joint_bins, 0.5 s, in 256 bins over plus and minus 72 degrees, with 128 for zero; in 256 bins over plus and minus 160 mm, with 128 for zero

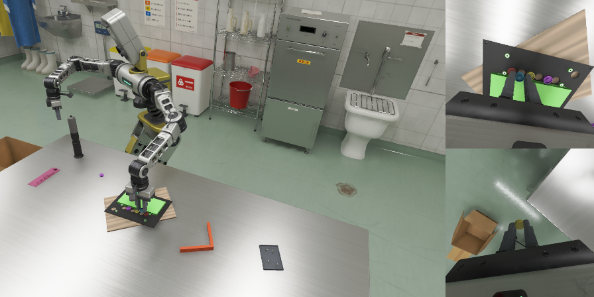R joints 84 61 -89 108 -95 86 59, 420 -279 105, 0 0 -100, 20 98 0, 17. L joints 83 74 -102 56 -81 73 10, 401 614 45, -1 0 -100, 48 -88 0, 19. Torso joints 357. Base. Camera 862 1500 986, -61 -59 -53, -73 68 9

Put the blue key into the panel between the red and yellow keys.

128 128 128 128 128 128 128 22 126 127 128 128 129 126 128 21 128 128 128 128
